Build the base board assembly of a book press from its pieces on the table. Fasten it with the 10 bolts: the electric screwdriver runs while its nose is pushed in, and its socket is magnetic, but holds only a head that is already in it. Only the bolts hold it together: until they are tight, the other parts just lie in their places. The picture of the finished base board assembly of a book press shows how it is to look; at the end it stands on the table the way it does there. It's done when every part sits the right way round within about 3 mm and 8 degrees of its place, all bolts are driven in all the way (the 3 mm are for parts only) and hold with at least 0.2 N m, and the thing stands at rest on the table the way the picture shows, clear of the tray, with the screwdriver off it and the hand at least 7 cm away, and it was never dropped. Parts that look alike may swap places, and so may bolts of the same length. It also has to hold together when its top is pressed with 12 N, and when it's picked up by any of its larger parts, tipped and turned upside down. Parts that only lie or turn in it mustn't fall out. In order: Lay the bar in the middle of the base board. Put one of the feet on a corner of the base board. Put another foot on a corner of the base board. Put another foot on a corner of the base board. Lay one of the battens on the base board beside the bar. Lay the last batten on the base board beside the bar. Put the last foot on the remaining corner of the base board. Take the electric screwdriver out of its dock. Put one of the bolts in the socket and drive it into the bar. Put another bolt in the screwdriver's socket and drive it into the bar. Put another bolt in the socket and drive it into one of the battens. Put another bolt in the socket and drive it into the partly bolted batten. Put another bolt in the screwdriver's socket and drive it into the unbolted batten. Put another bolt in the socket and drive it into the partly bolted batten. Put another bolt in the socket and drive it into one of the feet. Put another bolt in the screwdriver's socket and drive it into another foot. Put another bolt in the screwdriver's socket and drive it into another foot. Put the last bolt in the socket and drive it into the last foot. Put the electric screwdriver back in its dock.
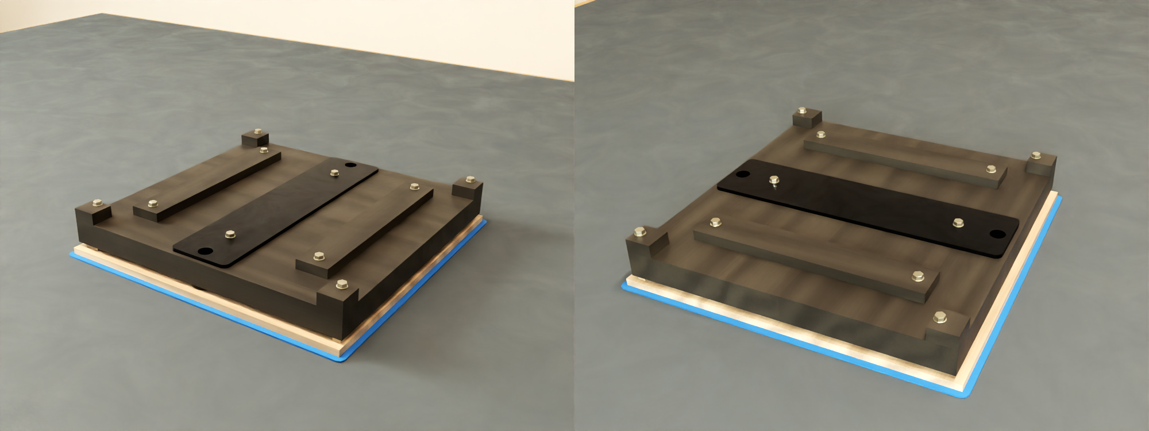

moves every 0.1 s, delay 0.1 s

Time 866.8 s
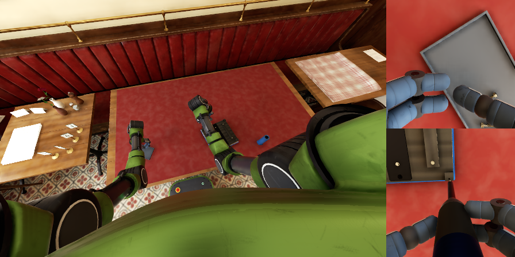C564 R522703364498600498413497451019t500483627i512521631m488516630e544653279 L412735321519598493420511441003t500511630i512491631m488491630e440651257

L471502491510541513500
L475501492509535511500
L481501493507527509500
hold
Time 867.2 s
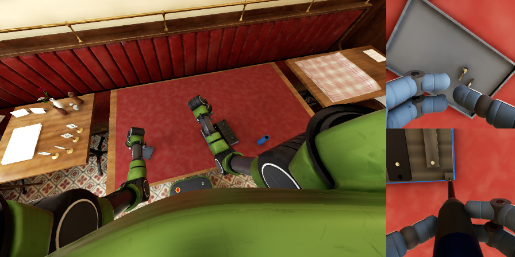C564 R522702365498600498413497451019t500483627i512521631m488516630e544653279 L403736318505600497402504479003t500511630i512491631m488491630e443655245

hold
L498500499
hold
hold
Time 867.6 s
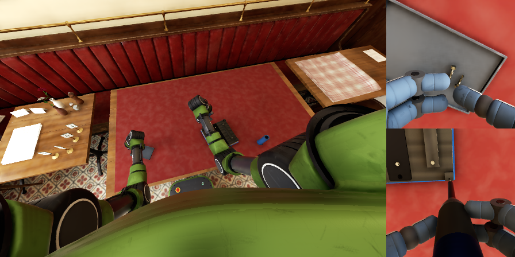C564 R522703365498600498413497451019t500483627i512521631m488516630e544653279 L401736318500600500401500490003t500511630i512491631m488491630e444655241

L500499499500501500500
hold
hold
hold
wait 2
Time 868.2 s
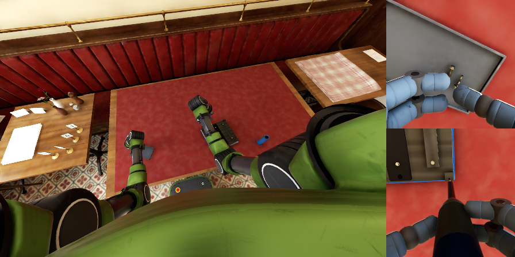C564 R522702365498600498413497451019t500483627i512521631m488516630e544653279 L401736318501600500400501490003t500511630i512491631m488491630e444656241

hold
hold
hold
hold
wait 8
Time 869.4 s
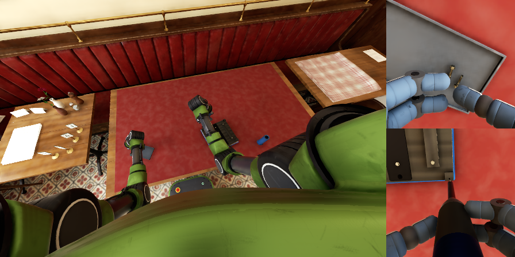C564 R522702365498600498413497451019t500483627i512521631m488516630e544653279 L401736318501600500400501490003t500511630i512491631m488491630e444656241

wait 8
Rt500513492i500485493m500491495
R502499498
R503501497
R503502497
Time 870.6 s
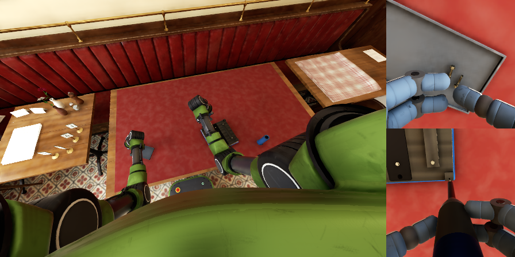C564 R522703365498600498413497451019t500483627i512521631m488516630e544653279 L401736318501600500400501490003t500511630i512491631m488491630e444656240

R502503498
R501503498
R500503499
R500503499
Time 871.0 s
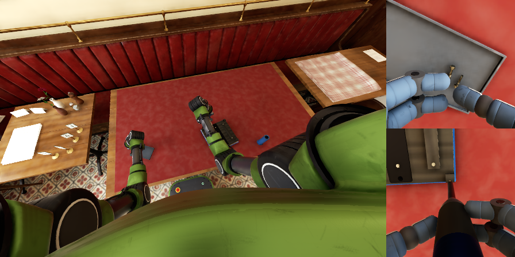C564 R522704364498600498413497451019t500483627i512521631m488516630e545653278 L401736318501600500400501490003t500511630i512491631m488491630e444656241

R500503499
hold
hold
hold
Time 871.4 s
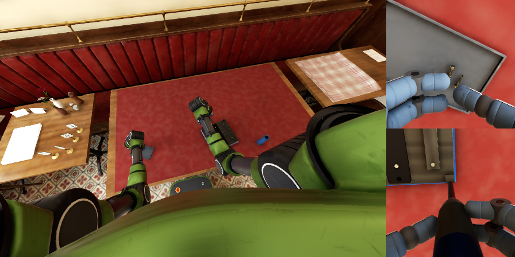C564 R522705364498600498413497451019t500483627i512521631m488516630e545653278 L401736318501600500400501490003t500511630i512491631m488491630e444656240

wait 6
R501500499
R501501499
R501503499
R500503499
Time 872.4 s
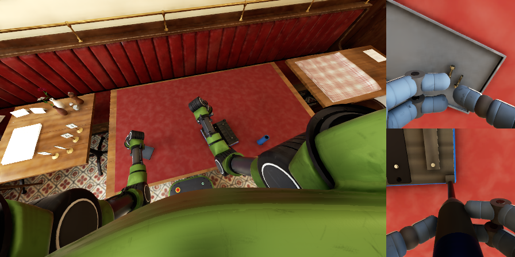C564 R522706364498600498413497451019t500483627i512521631m488516630e545653278 L401736318501600500400501490003t500511630i512491631m488491630e444656241

R500503499
R500503499
hold
hold
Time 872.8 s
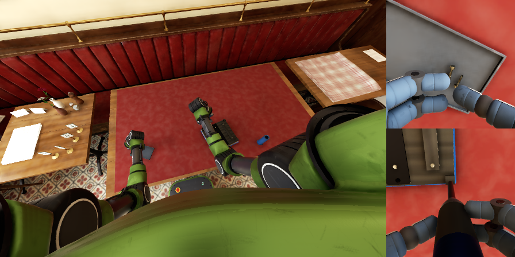C564 R522707364498600498413497451019t500483627i512521631m488516630e545653278 L401736318501600500400501490003t500511630i512491631m488491630e444656241

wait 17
R501502499t500512494i500487494m500492496
R501504499t500509495i500489495m500494497
R501507499t500508496m500495497
R501508499t500507497i500491496m500496498
